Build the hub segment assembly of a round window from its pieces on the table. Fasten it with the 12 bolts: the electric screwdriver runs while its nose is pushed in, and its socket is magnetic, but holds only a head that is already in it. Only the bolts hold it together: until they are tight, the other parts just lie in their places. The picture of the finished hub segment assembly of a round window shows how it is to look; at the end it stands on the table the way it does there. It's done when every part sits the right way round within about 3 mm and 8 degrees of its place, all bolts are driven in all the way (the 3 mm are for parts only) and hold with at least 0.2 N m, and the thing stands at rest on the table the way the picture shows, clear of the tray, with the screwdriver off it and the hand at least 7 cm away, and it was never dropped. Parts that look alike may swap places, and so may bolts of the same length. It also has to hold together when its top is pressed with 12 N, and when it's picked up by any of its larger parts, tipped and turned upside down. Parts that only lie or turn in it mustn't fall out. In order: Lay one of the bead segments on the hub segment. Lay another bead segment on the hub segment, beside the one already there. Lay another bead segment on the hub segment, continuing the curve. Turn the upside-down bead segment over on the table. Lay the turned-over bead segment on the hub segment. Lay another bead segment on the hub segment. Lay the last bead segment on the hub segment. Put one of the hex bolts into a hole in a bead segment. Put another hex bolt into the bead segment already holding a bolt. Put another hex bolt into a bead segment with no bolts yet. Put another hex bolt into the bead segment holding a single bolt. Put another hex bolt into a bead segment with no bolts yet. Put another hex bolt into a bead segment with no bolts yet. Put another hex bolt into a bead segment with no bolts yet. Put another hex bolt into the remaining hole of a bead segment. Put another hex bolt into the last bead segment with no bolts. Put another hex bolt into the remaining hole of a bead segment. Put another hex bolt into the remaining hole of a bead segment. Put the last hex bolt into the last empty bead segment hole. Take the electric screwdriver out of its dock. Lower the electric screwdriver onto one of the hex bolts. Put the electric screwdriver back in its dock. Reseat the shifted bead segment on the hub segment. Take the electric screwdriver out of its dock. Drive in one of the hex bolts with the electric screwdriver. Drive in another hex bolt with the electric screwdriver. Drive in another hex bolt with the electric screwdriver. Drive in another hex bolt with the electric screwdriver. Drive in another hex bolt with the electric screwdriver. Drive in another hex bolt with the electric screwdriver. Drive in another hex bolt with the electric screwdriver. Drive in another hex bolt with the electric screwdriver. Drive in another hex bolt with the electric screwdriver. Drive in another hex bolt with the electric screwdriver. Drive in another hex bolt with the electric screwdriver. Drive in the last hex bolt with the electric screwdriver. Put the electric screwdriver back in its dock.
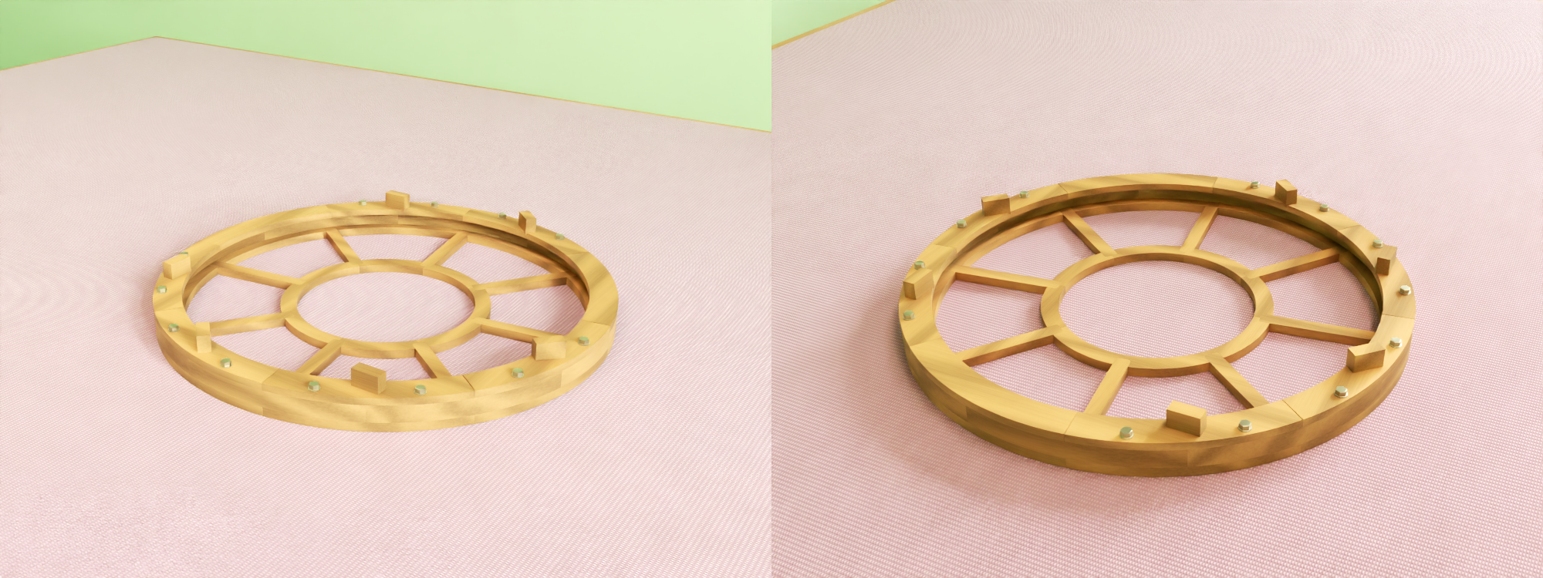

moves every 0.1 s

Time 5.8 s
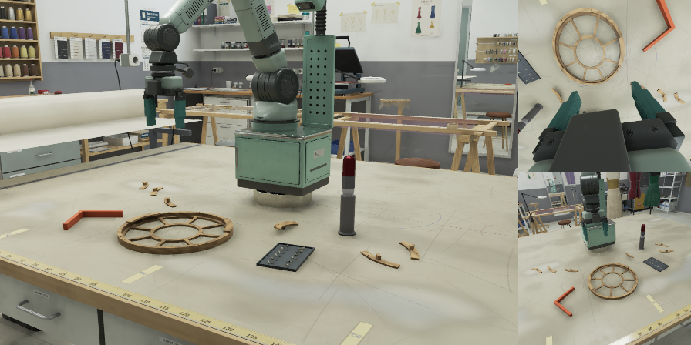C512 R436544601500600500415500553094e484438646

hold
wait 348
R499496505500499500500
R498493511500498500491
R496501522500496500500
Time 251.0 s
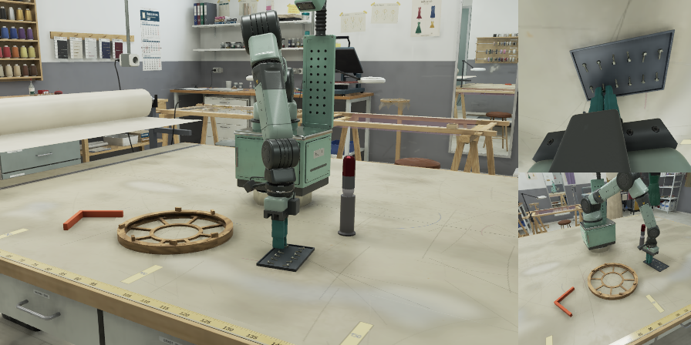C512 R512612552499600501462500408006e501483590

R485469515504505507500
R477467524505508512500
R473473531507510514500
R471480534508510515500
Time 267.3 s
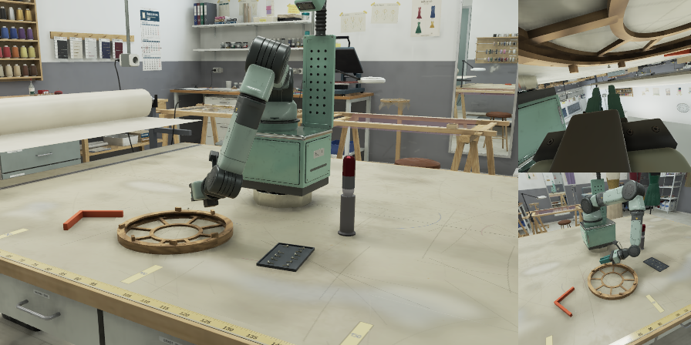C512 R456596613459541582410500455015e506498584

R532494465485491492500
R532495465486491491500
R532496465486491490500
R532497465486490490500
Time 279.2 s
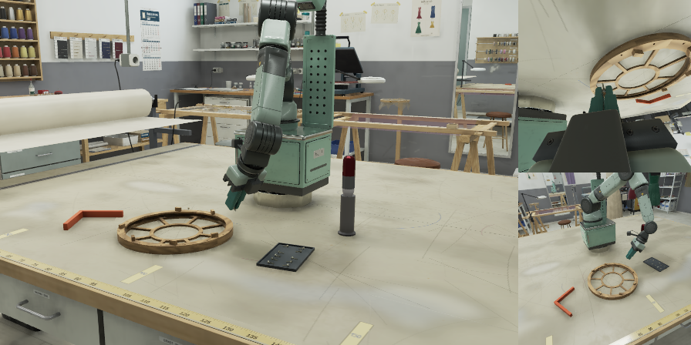C512 R480594579464582544422500437006e512475593

R466498532512511510500
R465498533513511509500
R465499531513511509500
R463499531513511509500
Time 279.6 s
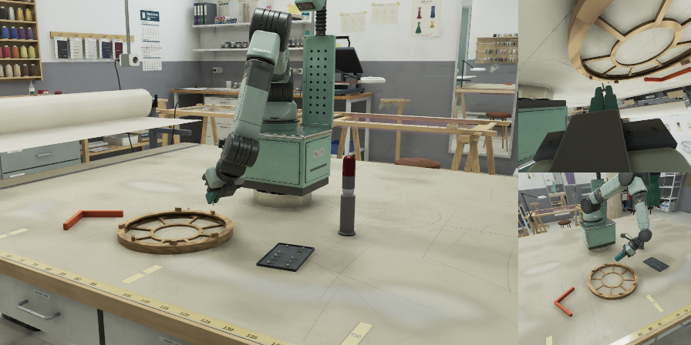C512 R465593593463567564413499450006e507481590

R464500532514511508500
R464501532514511507500
R464502532514511506500
R463503531514511506500
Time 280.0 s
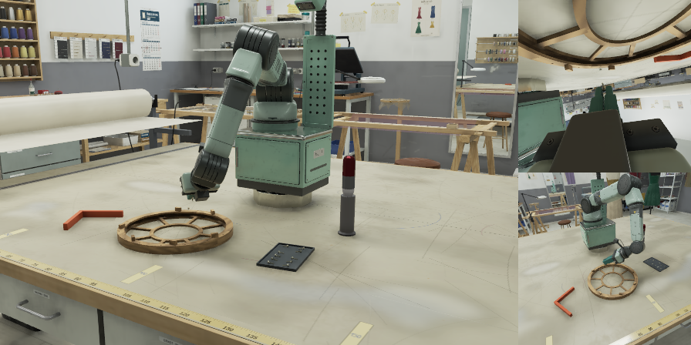C512 R450594606469549581406499465006e498492587

R463505531515511506500
R464507531515511505500
R468512527513509504500
R471517524512508503500
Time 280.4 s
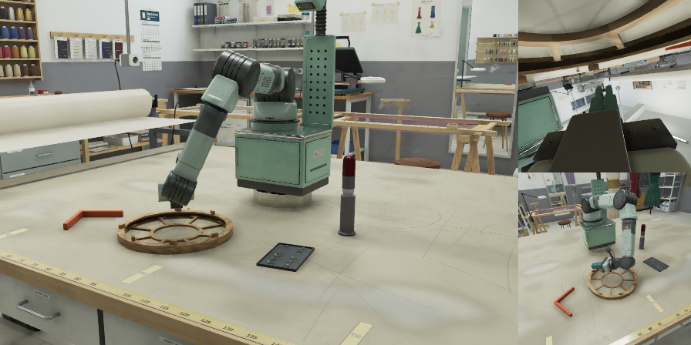C512 R435598618480529593402498479006e485508586

R480519516508505502500
R490517508504503501500
R497510502
hold
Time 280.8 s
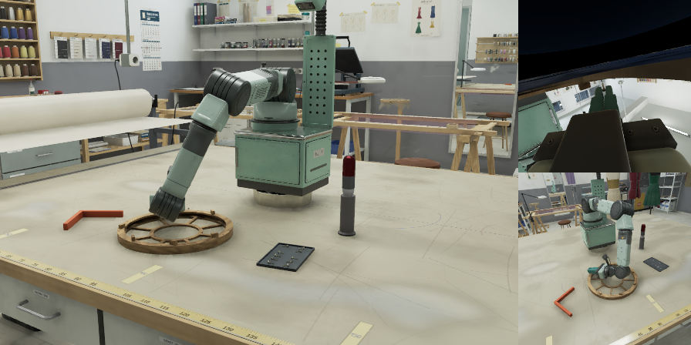C512 R431603622483523596401498483006e479521587

hold
hold
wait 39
R500501500
R500502500
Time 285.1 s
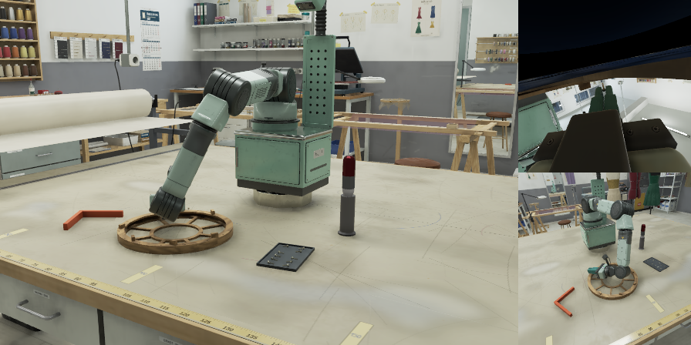C512 R431603622483524596401498483006e479520587

R501503500
hold
R501502500
R500502500
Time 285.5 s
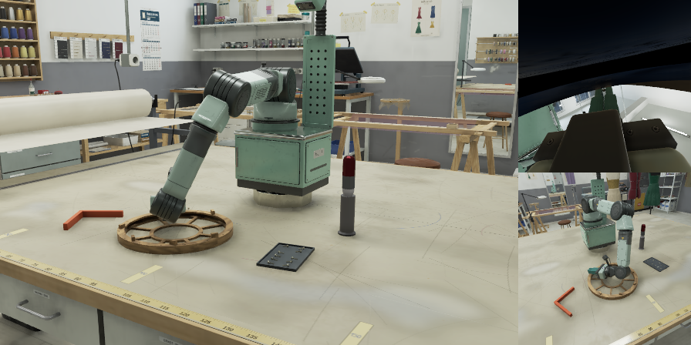C512 R432604622483524596401498483006e479521587

R500502500501500500500
hold
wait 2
R500501500
hold
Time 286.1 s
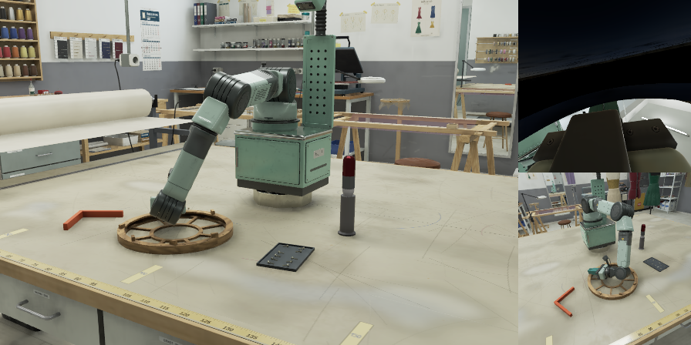C512 R432605622483523596401498483006e479522587

hold
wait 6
R500501500
hold
hold
